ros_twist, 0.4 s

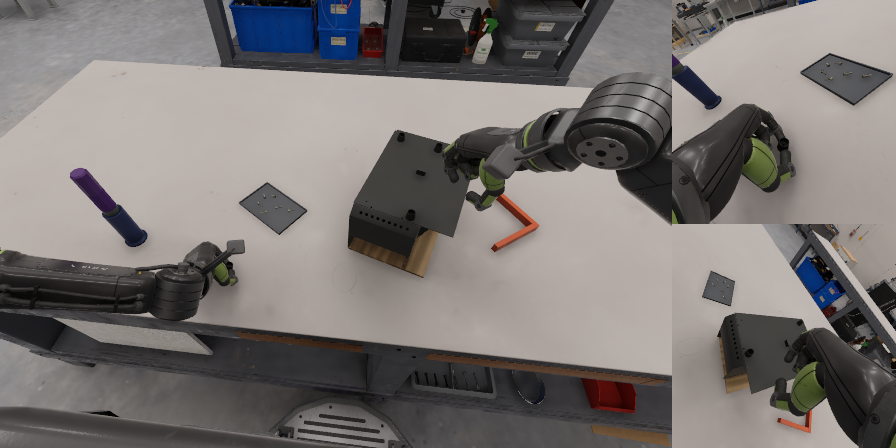R 451 -151 242, 3 1 -100, 87 49 3, 15, tips 17 26 106, 18 67 108, 6 44 74, -10 40 66, -21 39 59. L 399 271 1, 24 -24 -94, -76 -65 -3, 5, tips 18 -32 106, 19 -59 108, 7 -45 63, -10 -43 56, -22 -42 51. Base. Head 6 53. Camera 95 9 602, 60 6 -80, 11 -99 0

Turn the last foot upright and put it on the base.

right_twist: {linear: {x: 0.000, y: 0.000, z: 0.000}, angular: {x: 0.00, y: 0.00, z: 0.00}}
right_gripper: {position: 0.015}
right_thumb: {thumb_x: 0.000, thumb_y: 0.000, thumb_z: 0.000}
right_index: {index_x: 0.000, index_y: 0.000, index_z: 0.000}
right_middle: {middle_x: 0.000, middle_y: 0.000, middle_z: 0.000}
right_ring: {ring_x: 0.000, ring_y: 0.000, ring_z: 0.000}
right_little: {little_x: 0.000, little_y: 0.000, little_z: 0.000}
left_twist: {linear: {x: 0.001, y: -0.001, z: -0.003}, angular: {x: -0.03, y: -0.01, z: 0.00}}
left_gripper: {position: 0.009}
left_thumb: {thumb_x: 0.001, thumb_y: 0.015, thumb_z: 0.005}
left_index: {index_x: -0.003, index_y: -0.025, index_z: 0.005}
left_middle: {middle_x: 0.000, middle_y: 0.000, middle_z: 0.000}
left_ring: {ring_x: 0.000, ring_y: 0.000, ring_z: 0.000}
left_little: {little_x: 0.000, little_y: 0.000, little_z: 0.000}
cmd_vel: {linear: {x: 0.000, y: 0.000}, angular: {z: 0.000}}
head: {pan: 0.00, tilt: 0.00}
